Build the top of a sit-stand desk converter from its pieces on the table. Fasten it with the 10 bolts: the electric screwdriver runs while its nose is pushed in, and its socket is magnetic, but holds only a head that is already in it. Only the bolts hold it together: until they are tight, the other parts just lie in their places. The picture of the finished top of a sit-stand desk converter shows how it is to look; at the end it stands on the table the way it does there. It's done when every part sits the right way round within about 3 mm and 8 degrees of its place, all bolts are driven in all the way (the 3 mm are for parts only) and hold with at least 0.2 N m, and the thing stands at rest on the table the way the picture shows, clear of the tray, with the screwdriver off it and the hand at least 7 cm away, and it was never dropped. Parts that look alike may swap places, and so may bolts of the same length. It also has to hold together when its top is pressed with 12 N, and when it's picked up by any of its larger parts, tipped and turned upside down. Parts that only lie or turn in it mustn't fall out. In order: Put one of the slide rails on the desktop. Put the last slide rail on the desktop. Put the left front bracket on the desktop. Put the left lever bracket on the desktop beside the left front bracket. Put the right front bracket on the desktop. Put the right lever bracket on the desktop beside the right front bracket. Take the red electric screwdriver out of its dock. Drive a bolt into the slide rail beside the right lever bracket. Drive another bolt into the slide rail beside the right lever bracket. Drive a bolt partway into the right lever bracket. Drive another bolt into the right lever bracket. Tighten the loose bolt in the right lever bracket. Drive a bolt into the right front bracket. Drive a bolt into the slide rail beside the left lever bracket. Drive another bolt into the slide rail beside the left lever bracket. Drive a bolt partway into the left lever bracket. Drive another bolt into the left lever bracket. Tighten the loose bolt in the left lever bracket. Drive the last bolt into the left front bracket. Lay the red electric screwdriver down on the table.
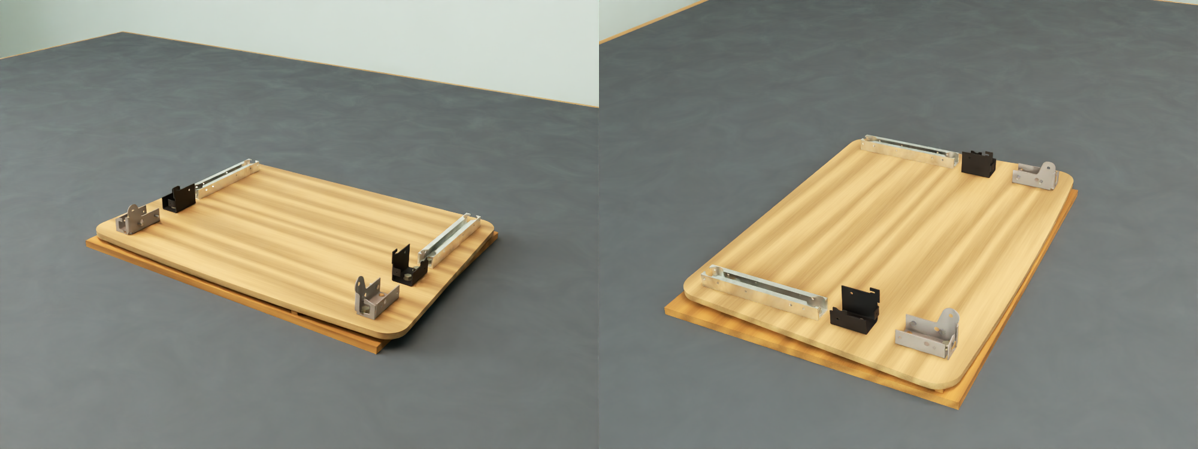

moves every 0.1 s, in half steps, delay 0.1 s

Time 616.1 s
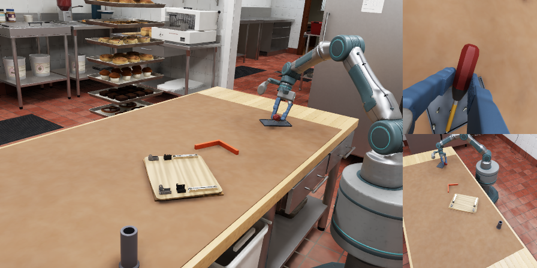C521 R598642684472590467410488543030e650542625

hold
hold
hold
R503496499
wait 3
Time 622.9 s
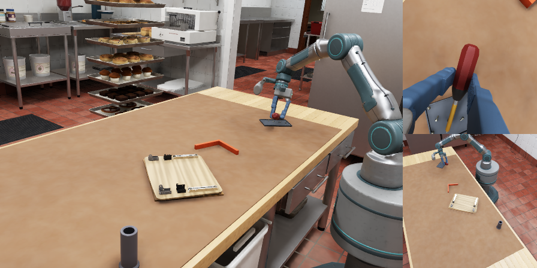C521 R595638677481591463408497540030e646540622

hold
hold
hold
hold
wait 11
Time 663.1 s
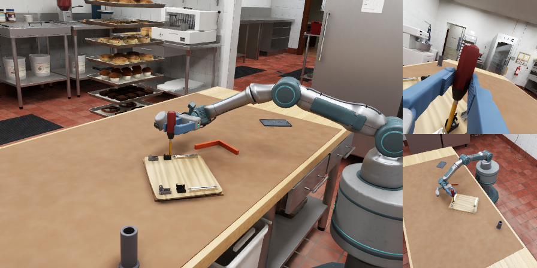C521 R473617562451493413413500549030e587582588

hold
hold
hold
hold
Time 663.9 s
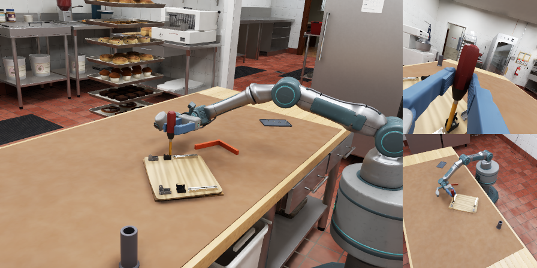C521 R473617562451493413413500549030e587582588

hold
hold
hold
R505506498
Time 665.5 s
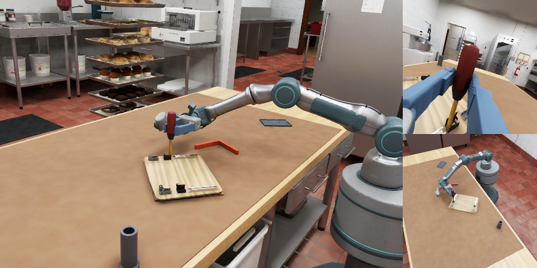C521 R473617562451493413413500549030e587582588

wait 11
R504502497
R502498497
R504494493503500502500
R512492486511500509500
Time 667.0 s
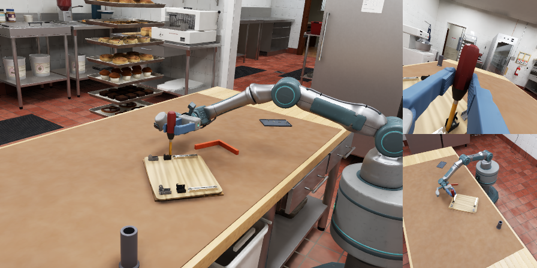C521 R473617562451493413413500549030e587582588

R517492486509500512500
R516490504493500512500
R510490519478498506500
R498492524475498495500
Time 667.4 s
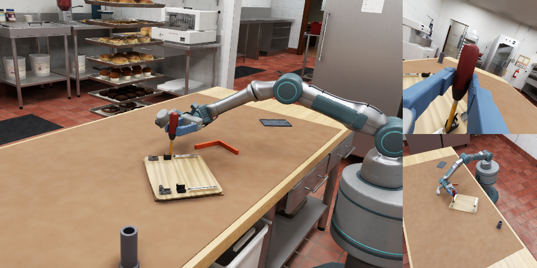C521 R475616561451491413413493549030e587581588

R489494516483500486500
R481496505493500480500
R480498496503500479500
R485498485514500483500
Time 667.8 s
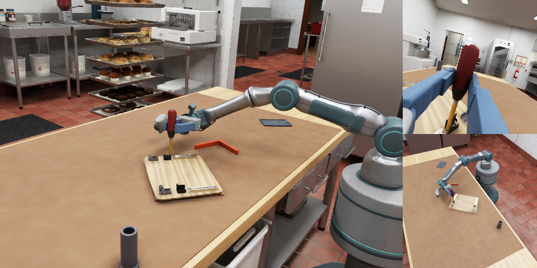C521 R472616563451488414413507548030e586586589

R498496483516500495500
R514492492509500512500
R520492502500502516500
R516492504
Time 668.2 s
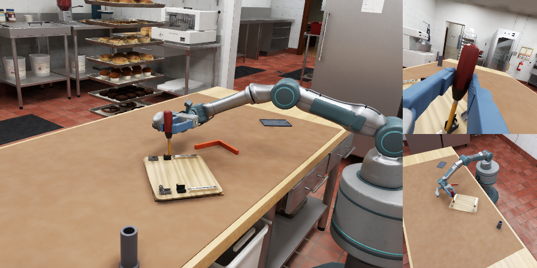C521 R471616561451496413413504549030e586582588

hold
R503494499502498501500
hold
hold
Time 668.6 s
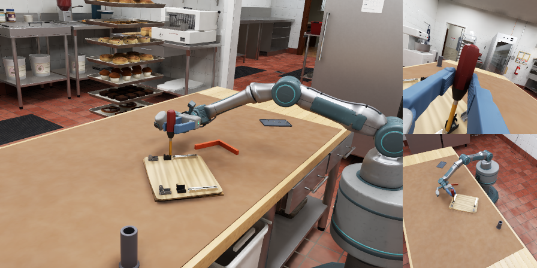C521 R472616561451493413413501549030e587581588

hold
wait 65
R504492500
R504486500
R503474499
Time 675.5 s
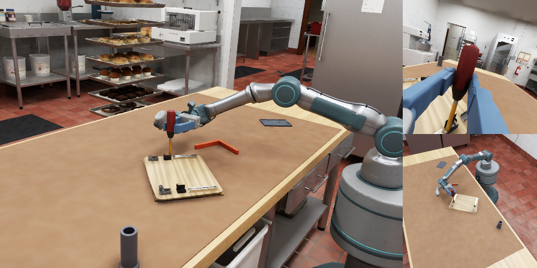C521 R472615561451494413413501549030e587581588

R503460499
R508454502
R518458512504502497500
R530468528507504495500
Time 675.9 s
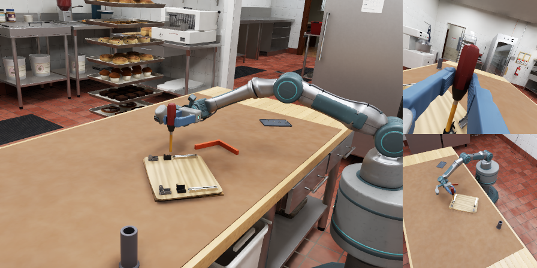C521 R473609562451494413413501549030e588577587

R547480547513506493500
R559492563517508491500
R564496570519510490500
R565500573520510488500
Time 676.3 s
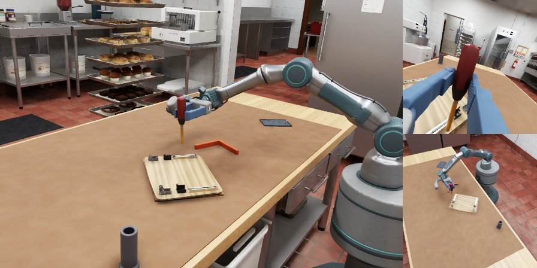C521 R483606572446505416416500554030e596562591

R564502574520508488500
R564504574518508487500
R562504573519510486500
R563504572519510486500
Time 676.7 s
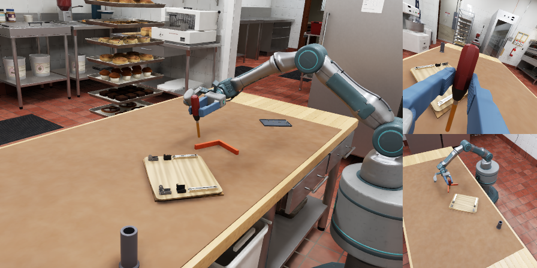C521 R496607588441521422420499560030e607550595

R563506572518510487500
R562508573518510487500
R559510574518510487500
R561510575518510485500
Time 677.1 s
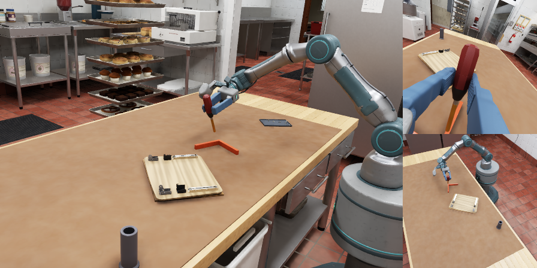C521 R509609603438537431425498566030e617540598

R560510577518510485500
R560510577517508486500
R555512574517508486500
R553514573517510486500
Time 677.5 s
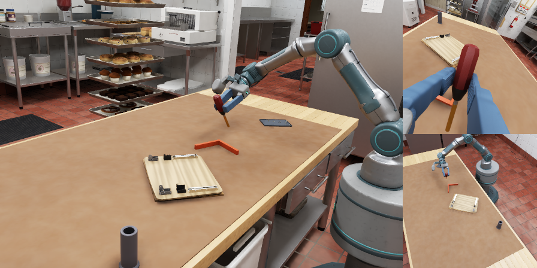C521 R522612619438551441430497571030e626535601

R557512575517510486500
R561512580517510486500
R562514582517510486500
R561516584518510485500
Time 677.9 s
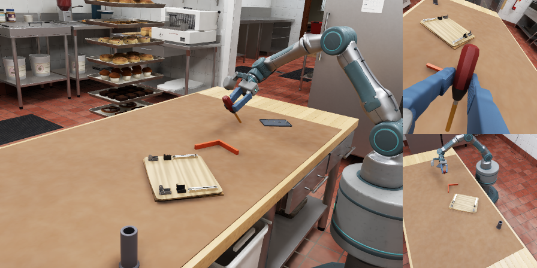C521 R534615636439563452434494575030e632533603

R561514584518510485500
R561514584518510485500
R562516585518510485500
R562518585518510485500
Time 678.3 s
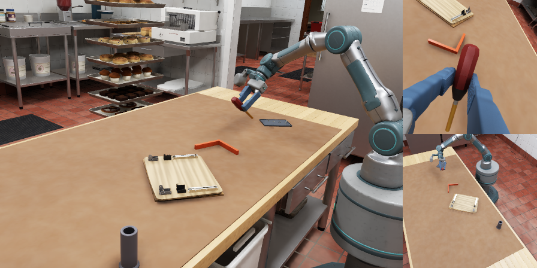C521 R547619653444575465439492579030e637532607

R561518584515510485500
R559520583515510485500
R559524583515508485500
R556528577514508487500
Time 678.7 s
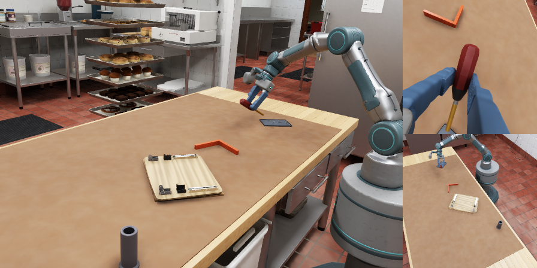C521 R560624671450583477444489582030e641533611

R547540560
R534546542505502496500
R523542524
R516530513
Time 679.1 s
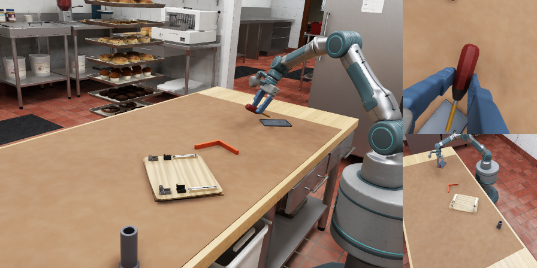C521 R569633683454587482445488583030e643537618

R515522506
R511516504
R508508502
R503504502
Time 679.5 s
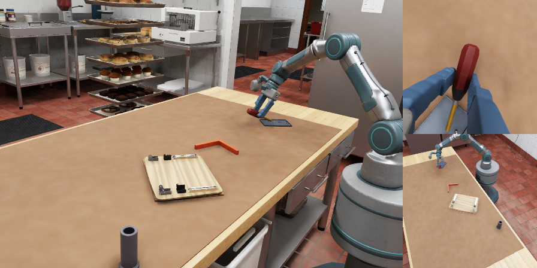C521 R572638685454587483445488583030e643540620

hold
R501496498
hold
hold
hold
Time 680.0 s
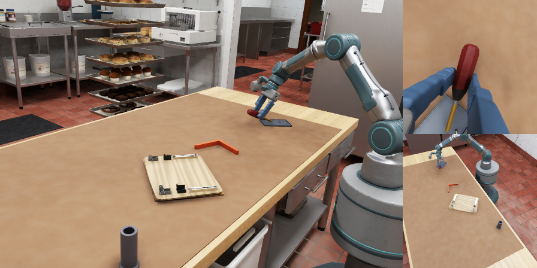C521 R572639686454587483445488583030e643540621

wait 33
R504496497
R510500499498498499500
R516502500
R512502502500498500500
R508498502
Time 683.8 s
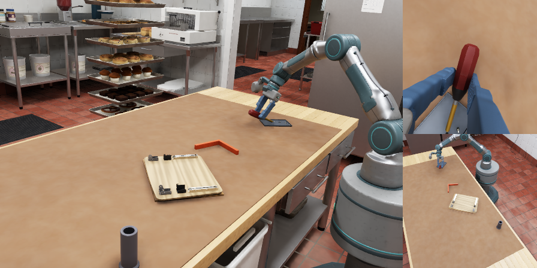C521 R574640686455587482445488582030e644540622

hold
hold
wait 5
R504496500500500500500
R507498504
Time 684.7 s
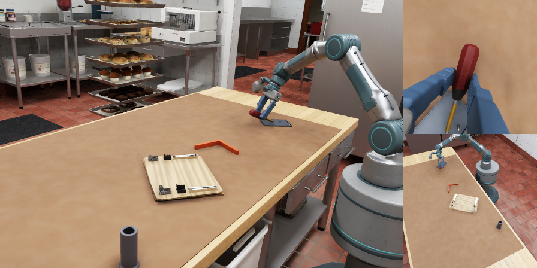C521 R575640686455587482444488582030e644541622

R507498504
R507498499500500500500
R506498497
R506496497
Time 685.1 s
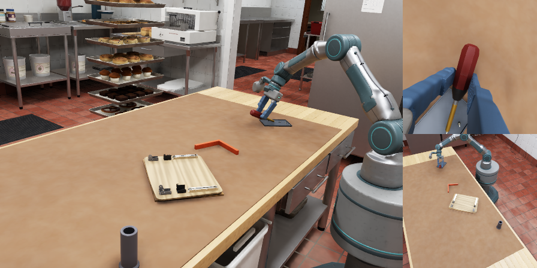C521 R576640687456588482444488582030e645541622

R504498500500500500500
R504498505
R508498507
R514496508
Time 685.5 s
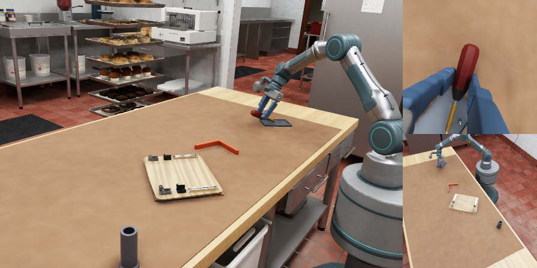C521 R577640688456588483444488582030e645541622

R517496510500500500500
R521498512
R520498513
R518496512
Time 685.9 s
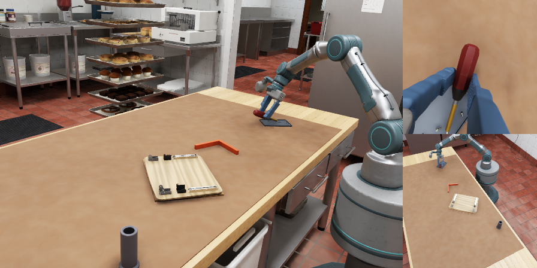C521 R581641691457589483444488582030e646541624

R518496512
R518496512500500500500
R517498510
R512498507
